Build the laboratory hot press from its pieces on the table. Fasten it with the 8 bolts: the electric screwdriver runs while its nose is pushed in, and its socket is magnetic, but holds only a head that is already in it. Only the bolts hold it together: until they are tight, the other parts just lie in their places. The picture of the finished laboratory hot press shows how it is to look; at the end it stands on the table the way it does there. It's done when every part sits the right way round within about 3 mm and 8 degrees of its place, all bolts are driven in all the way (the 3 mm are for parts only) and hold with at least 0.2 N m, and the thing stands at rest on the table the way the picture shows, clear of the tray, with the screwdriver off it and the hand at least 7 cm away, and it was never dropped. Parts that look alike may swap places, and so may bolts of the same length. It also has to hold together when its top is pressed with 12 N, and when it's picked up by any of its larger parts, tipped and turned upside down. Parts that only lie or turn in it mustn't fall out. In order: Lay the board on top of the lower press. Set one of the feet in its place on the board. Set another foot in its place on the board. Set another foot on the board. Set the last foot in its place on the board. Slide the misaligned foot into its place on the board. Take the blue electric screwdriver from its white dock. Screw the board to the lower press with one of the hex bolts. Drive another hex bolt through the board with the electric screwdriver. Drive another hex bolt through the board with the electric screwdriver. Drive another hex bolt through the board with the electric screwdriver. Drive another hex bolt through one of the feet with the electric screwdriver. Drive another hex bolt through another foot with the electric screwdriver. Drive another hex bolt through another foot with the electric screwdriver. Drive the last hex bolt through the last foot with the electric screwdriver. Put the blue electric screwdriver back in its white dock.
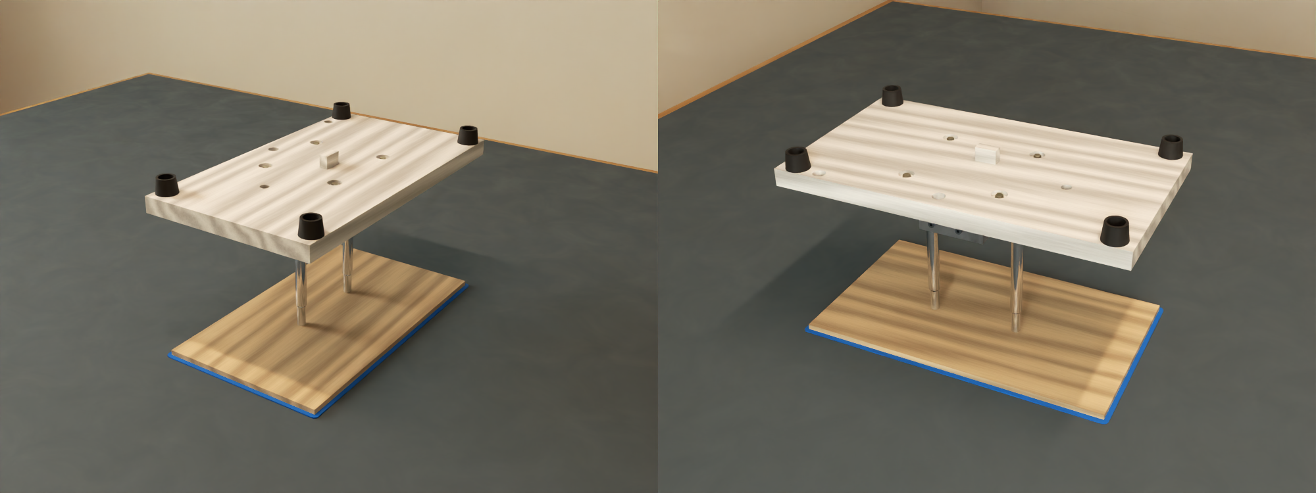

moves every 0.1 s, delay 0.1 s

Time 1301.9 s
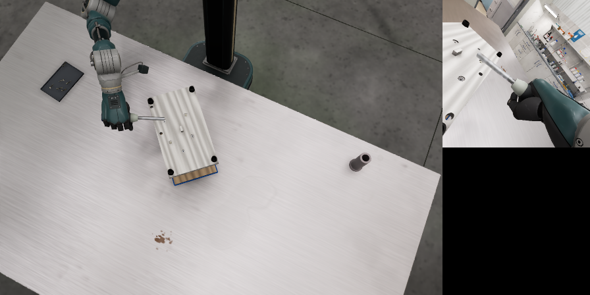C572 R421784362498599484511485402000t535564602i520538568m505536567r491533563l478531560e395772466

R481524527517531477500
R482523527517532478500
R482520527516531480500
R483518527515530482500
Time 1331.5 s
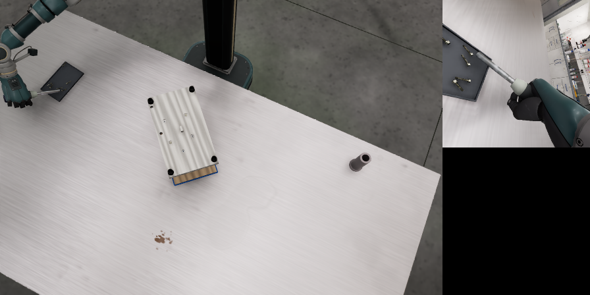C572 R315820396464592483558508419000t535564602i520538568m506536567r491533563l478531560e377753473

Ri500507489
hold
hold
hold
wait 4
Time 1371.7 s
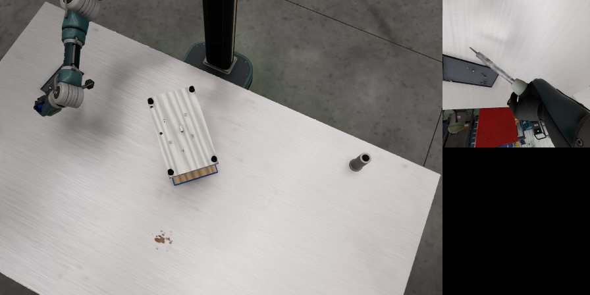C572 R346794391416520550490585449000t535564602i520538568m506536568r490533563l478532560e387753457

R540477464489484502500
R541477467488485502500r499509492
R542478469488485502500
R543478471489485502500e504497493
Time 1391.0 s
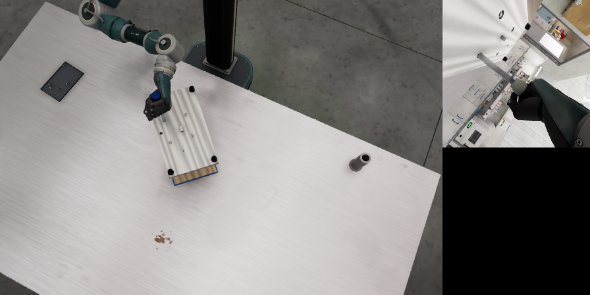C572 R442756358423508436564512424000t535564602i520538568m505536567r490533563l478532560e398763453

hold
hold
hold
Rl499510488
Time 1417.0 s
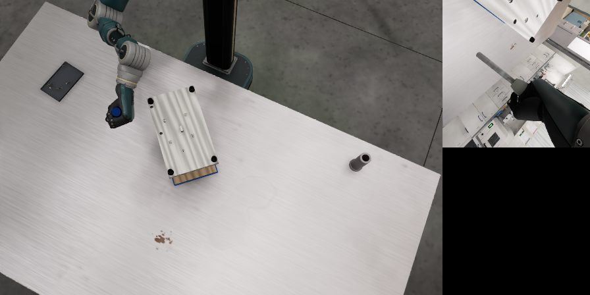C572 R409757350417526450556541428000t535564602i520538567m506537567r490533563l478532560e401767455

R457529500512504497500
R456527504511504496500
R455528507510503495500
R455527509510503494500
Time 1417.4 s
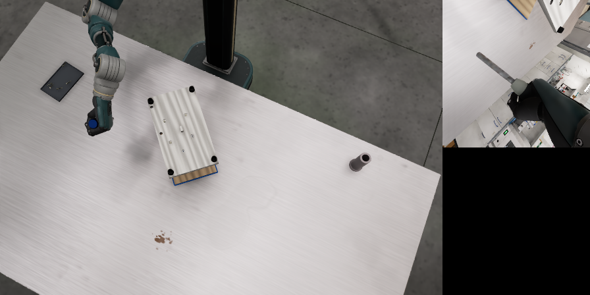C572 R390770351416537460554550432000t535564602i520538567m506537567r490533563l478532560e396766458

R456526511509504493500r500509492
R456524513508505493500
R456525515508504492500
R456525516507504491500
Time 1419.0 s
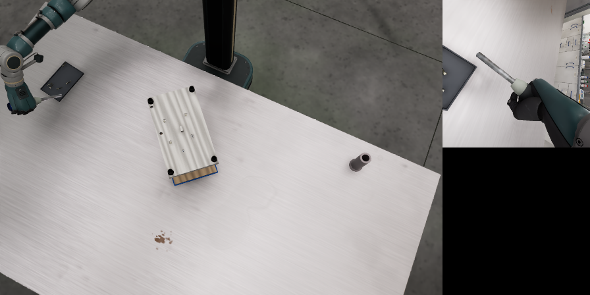C572 R318811390449585491555525421000t535564602i520538567m506537567r490533563l478531560e379759475

R477516529493509491500
R483512522494507494500
R489508517496505496500
R495503510497503497500m499508493r499509492
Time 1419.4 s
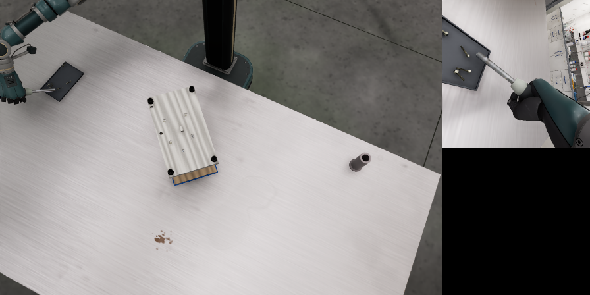C572 R308818401458590488548510413000t535564602i520538567m506537567r490533563l478531560e377757477

R500500505
hold
hold
hold
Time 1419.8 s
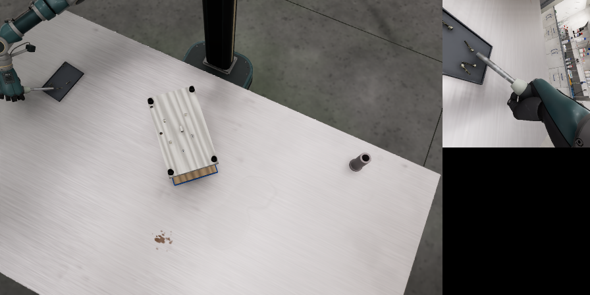C572 R307819403460590487547508412000t535564602i520538567m505537567r490533563l478531560e377757477

hold
Rm500508493r500509492
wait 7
Rr499508492
hold
hold
hold
Rm500508493r498509492
hold
hold
hold
hold
hold
hold
Rr499509493
hold
hold
hold
hold
Rr500509492
hold
hold
hold
hold
hold
hold
Rr499509492
Ri500507490
hold
hold
Rr498509492
hold
hold
hold
hold
hold
hold
Rr499509492
hold
Ri501507490
hold
hold
hold
hold
Rr500509492
hold
hold
hold
hold
Rl500510489
Rr499509492
hold
hold
hold
hold
Rr498509492l499510488
R503498502
R504501504500502500500
R504504507501504499500
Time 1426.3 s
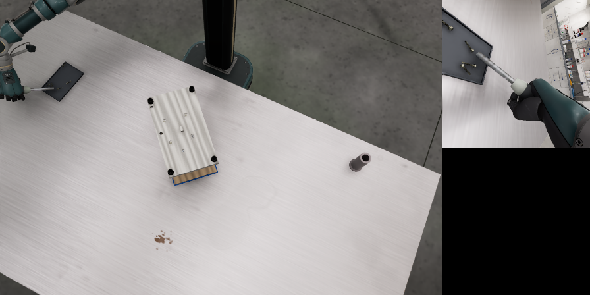C572 R307820403459590487546508411000t535564602i520538567m506537567r490533563l478532560e377758478

R504505506
R504503503500501500500
R506502502
R506500502
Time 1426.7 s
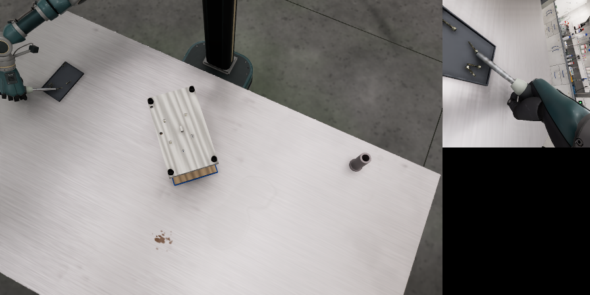C572 R308822404460591489544508410000t535564602i520538567m506537567r490533563l478532560e378760479

R506499503
R505499502
R506499500500499500500r500509493
R507498498500497501500
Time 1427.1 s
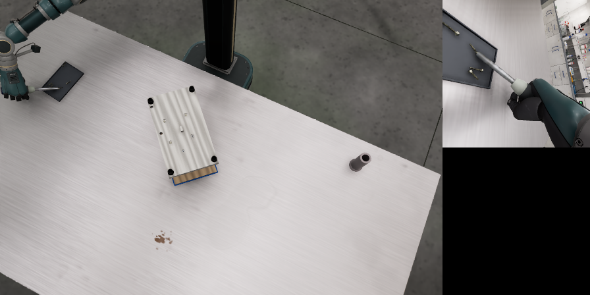C572 R310822405460591489544508411000t535564602i520538567m506537567r490533563l478532560e378761481

R509498495499496501500
R510498494499494501500
R513498491500492500500l500510488
R515498489500491500500
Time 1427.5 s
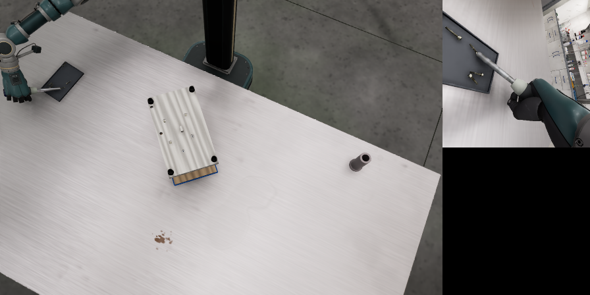C572 R313822402461591485551508415000t535564602i520538567m506537567r491533563l478532560e379761479

R515498490500492501500
R512498494500494501500r499508492
R510499497500496500500
R508499498499498500500m499508494
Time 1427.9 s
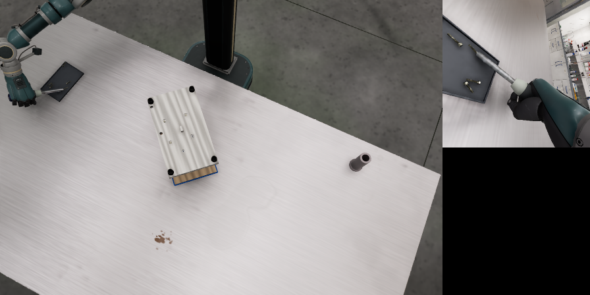C572 R318822398463591482559508420000t535564602i520538567m506537567r491533563l478532560e379761477

R506498499
hold
hold
Rm500508493
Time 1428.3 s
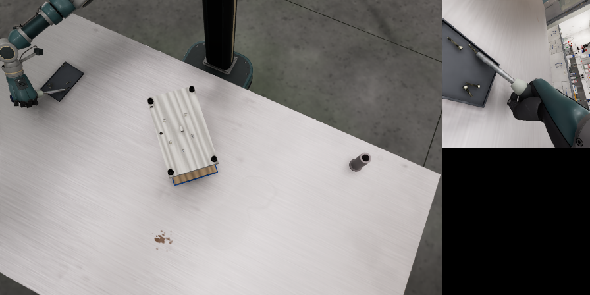C572 R319822398463591481560508420000t535564602i520538567m505537567r491533563l478532560e380762478

hold
Rr498509492
hold
hold
hold
hold
hold
Rr499509492
Ri500507491
hold
hold
Rm500508493
Rr500509492
hold
hold
hold
Ri501507490l499510487
hold
hold
hold
Rr499509492
hold
hold
hold
hold
Rr498509492
Rl500510488
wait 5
Rr499509492
hold
hold
hold
hold
R503499500500498500500
R505499498500496500500
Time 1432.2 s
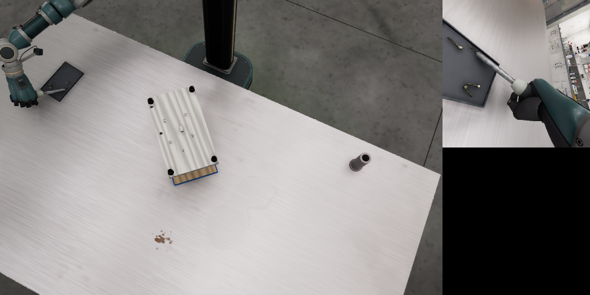C572 R319822398463591481560508420000t535564602i520538567m505537567r490533563l478531559e380762477

R508499497500495501500l500510489
R510498498500494501500r500509492
R510498500500494501500
R510499501499495501500
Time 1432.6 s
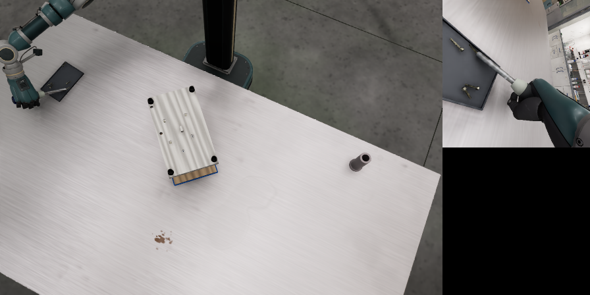C572 R322822396465591479566508425000t535564602i520538567m505537567r491533563l478532560e380761476

R510499505499496500500
R510499508500497500500
R509499510
R510499510r499509492
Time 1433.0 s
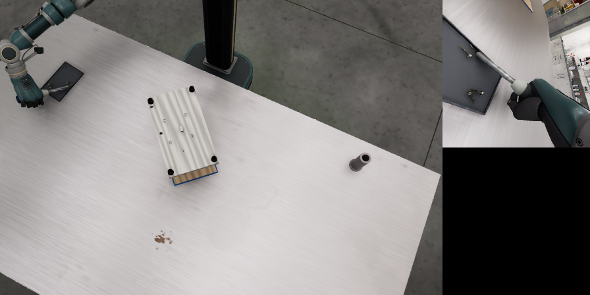C572 R325822398466591477570508429000t535564602i520538567m505537567r491533563l478532560e380765481

R509499511
R509499512l499510488
R509498512
R509498512
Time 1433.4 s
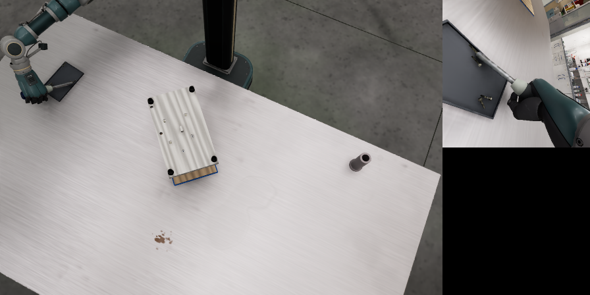C572 R329822402466591477570508429000t535564602i520538567m505537567r491533563l478532560e381769489

R507498510r498509492
R506498508
R505499505
R503499504
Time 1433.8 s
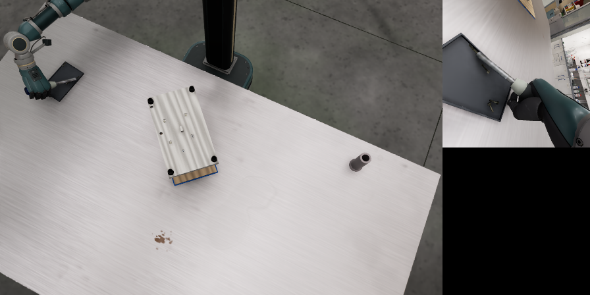C572 R331822406466591477570508429000t535564602i520538567m505537567r490533563l478532560e381771494

hold
hold
hold
hold
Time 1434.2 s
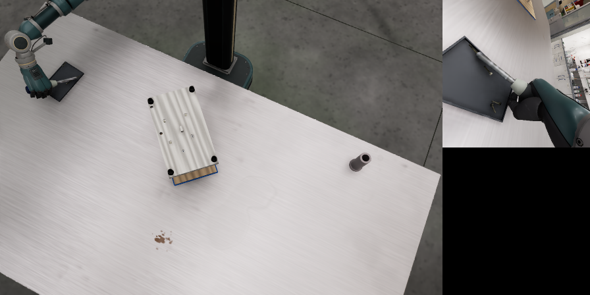C572 R331822407466591477570508429000t535564602i520538567m505537567r490533563l478532560e381771494

Rr499509492
Rl500510488
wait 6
Rr500509492
hold
hold
hold
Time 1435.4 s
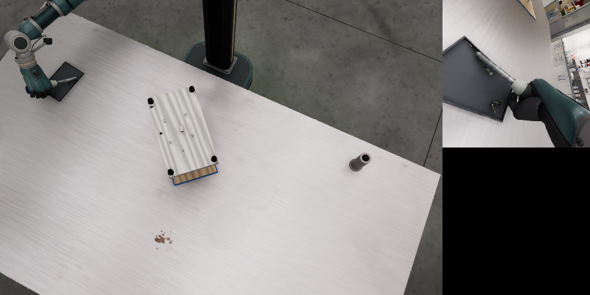C572 R331822407466591477570508429000t535564602i520538567m505537567r491533563l478532560e381771494

hold
Rm500507492
Rr499509492
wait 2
R502499501m500508493
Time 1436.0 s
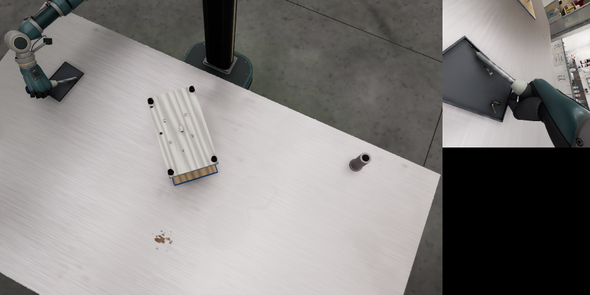C572 R331822407466591477570508429000t535564602i520538567m506536567r491533563l478532560e381771494

Rr498509492
hold
hold
hold
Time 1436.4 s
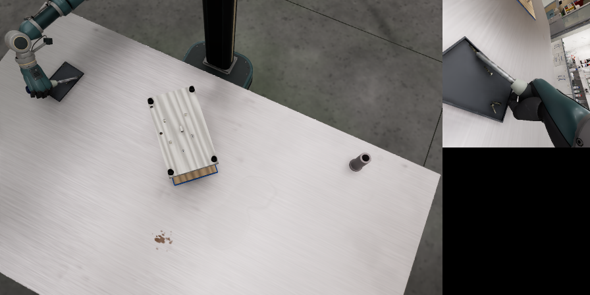C572 R331822407466591477570508429000t535564602i520538567m506536567r490533563l478532560e381771494

hold
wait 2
Rl499510487
hold
Rr499509492
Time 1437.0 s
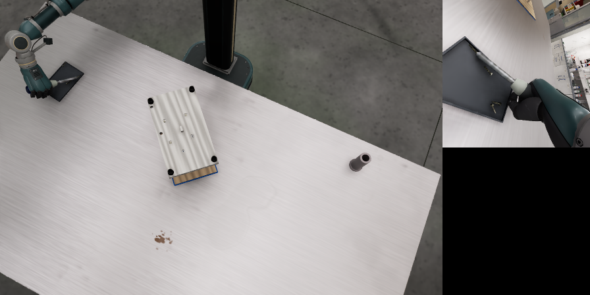C572 R331822407466591477570508429000t535564602i520538567m506536567r490533563l478531559e381771494

hold
hold
Rm499508494
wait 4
Rl500510488
hold
R502499500499499501500m500508493r500509492
R503499500499498501500
R505499500500498501500
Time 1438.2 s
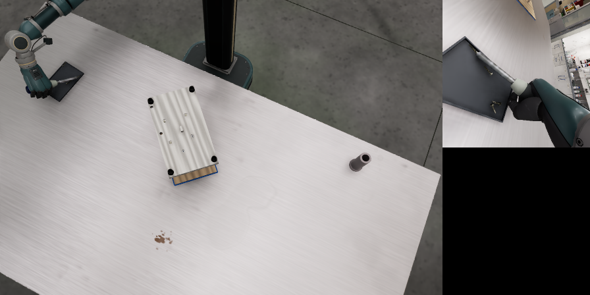C572 R331822407466591476570508429000t535564602i520538567m505537567r491533563l478531559e381771494

R506500500500498500500
R506499501499497500500
R506499502499497501500
R505499503r499509492
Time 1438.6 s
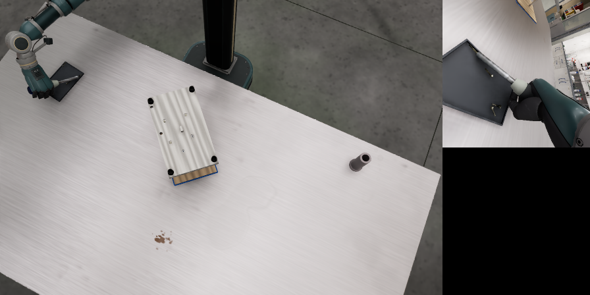C572 R333822406467591475573507432000t535564602i520538567m505537567r491533563l478531559e382772495

R504499502500499501500
R503499502
Rr498509492
hold
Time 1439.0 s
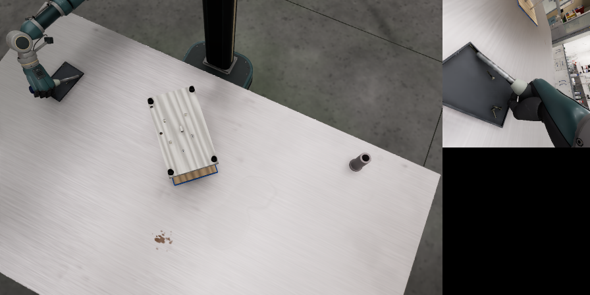C572 R334822407467591475574508433000t535564602i520538567m505537567r491533563l478531559e382772495

Rl500510489
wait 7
Rr499509492
Rl499510488
hold
hold
Rm500508493
hold
Rr500509492
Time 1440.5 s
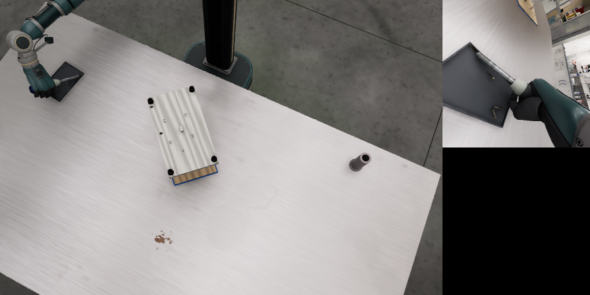C572 R334822407467591475573508433000t535564602i520538567m506537567r491533563l478532560e382772495

hold
hold
hold
hold
Rl500510488
hold
Rr499509492
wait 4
Rr498509493
hold
hold
hold
Ri500506490
hold
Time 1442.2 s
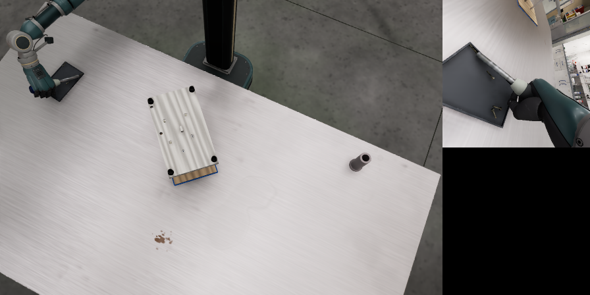C572 R334822407467591475573508433000t535564602i520538567m506537567r490533563l478532560e382772495

hold
Rr499508492
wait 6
Rr500509492l499510488
R501501503504501502500
R499503505509504505500
R498502506512507508500
R498499506511507510500
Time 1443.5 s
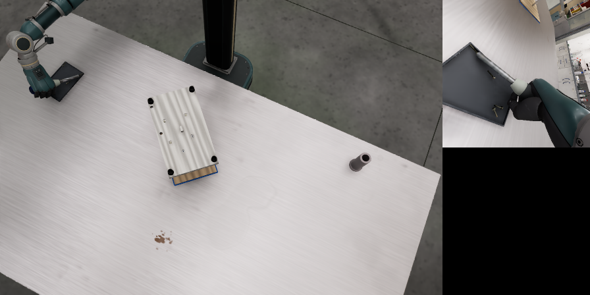C572 R333823408463592484570516431000t535564602i520538567m506537567r491533563l478532560e381771495

R499498507511507511500
R499497507511507511500
R500498507511507511500
R500499506512507510500
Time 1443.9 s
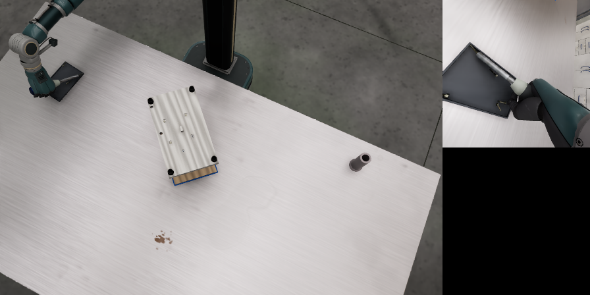C572 R331822411450587504559537428000t535564602i520538567m506537567r491533563l478532560e380770494

R500498506512507510500r499509492l500510488
R500497506511507511500i501506490
R501495505511507512500
R502495505511507512500
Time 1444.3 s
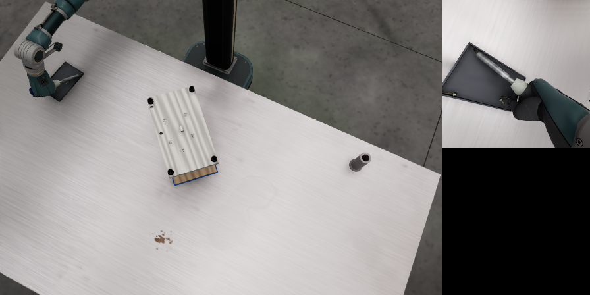C572 R330821414440577524545556431000t535564602i520538567m506537567r491533563l478532560e380769490

R502496504511507511500
R502497505512507510500r498508492
R502497505512507510500
R502497504512507510500
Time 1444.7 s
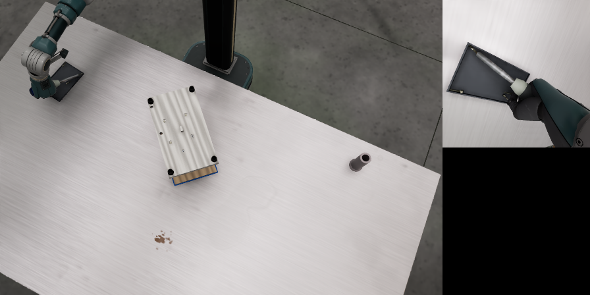C572 R329819417434562542529573438000t535564602i520538567m506537567r491533563l478532560e381768484

R502498504513507510500
R502499503514507509500
R502499502514507509500
R503498502513507510500r499509492
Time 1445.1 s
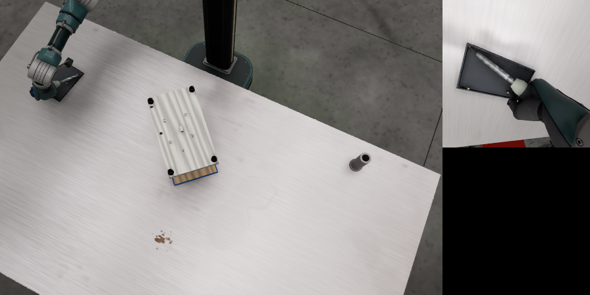C572 R328817419433544559514586451000t535564602i520538567m505537567r490533563l478532560e384765474

R504496502512506511500
R504494502511506512500
R504493502511506512500
R504493502511507513500
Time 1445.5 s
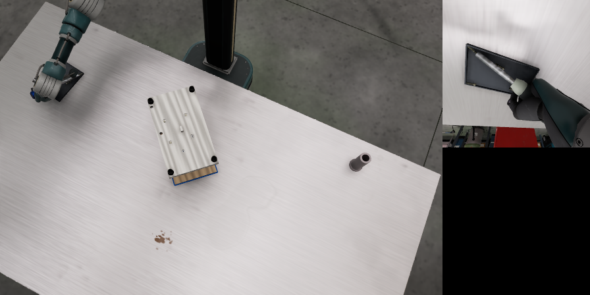C572 R329815420434524571499595467000t535564602i520538567m505537567r490533563l478532560e388763464

R503494502508505510500i500507490
hold
Rr500509492
hold
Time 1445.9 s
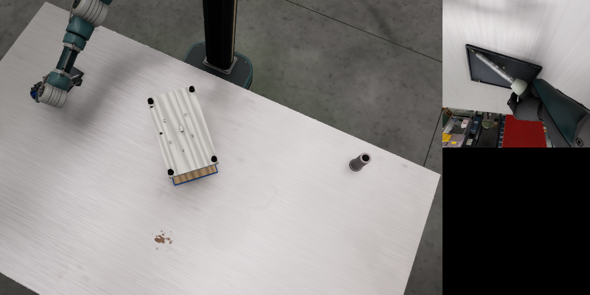C572 R329813420436510576488597477000t535564602i520538567m505537567r491533563l478532560e391762459

hold
hold
Ri501507491
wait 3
Rr499509493
hold
hold
R502499501
hold
R503498502
R503497502r498508492
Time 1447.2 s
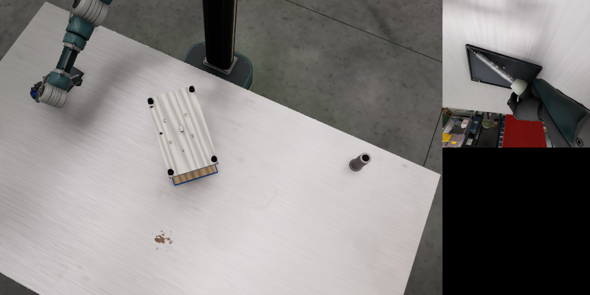C572 R329813420436510576488597477000t535564602i520538567m506537567r491533563l478532560e391762460

hold
R503497502
R503497503
R502497503
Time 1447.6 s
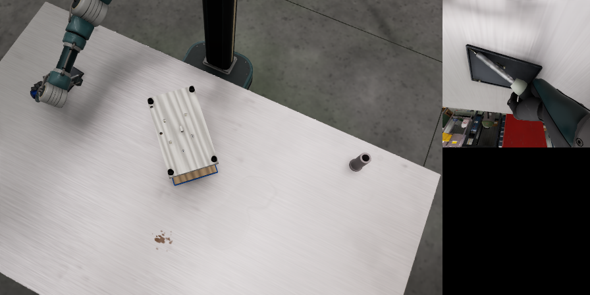C572 R330812421436510576487596477000t535564602i520538567m505537567r490533563l478532560e390762461

R502497502
R503496502r499509492
R503496502
R502496502
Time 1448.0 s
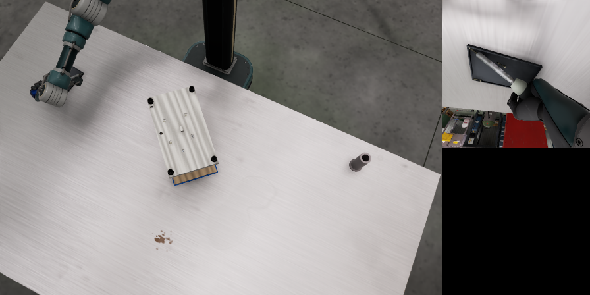C572 R330811421437510577487596476000t535564602i520538567m506537567r490533563l478532560e390762461

R502496502
R501494501r500509492
R500493500
R500492500
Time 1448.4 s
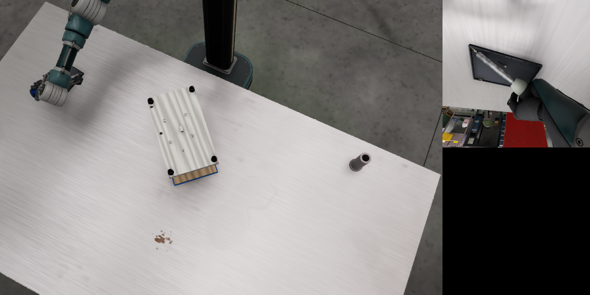C572 R330810421437510577486596477000t535564602i520538567m506537567r491533563l478532560e390762462

R500492500
R500492499
R500494499
hold
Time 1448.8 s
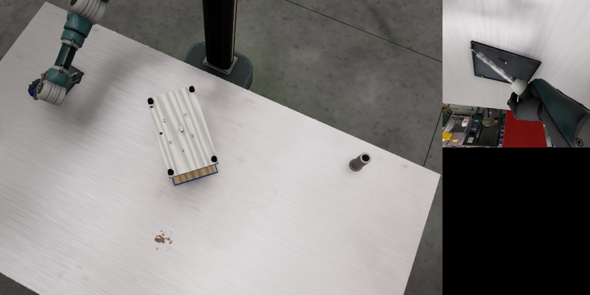C572 R329808421436510576487596477000t535564602i520538567m506537567r491533563l478532560e389761461

Rr499508492
hold
hold
hold
Ri500507490r498509492
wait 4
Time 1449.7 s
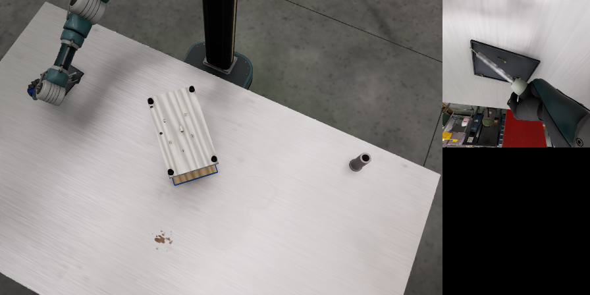C572 R329807420436510576487596477000t535564602i520538567m506537567r490533563l478532560e389761461

hold
Rr499509492
R501498501
Ri501506490
hold
hold
hold
hold
hold
Rr500509492
Rm499508493
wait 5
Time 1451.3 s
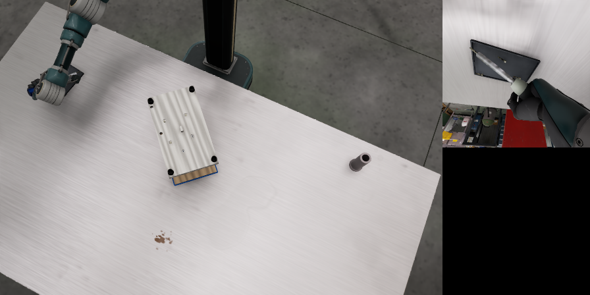C572 R329807420436510576487596477000t535564602i520538567m505537567r491533563l478532560e389761461

Rr499509492
hold
hold
hold
Rm500508493r498509493
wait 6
Ri500507490r499508492
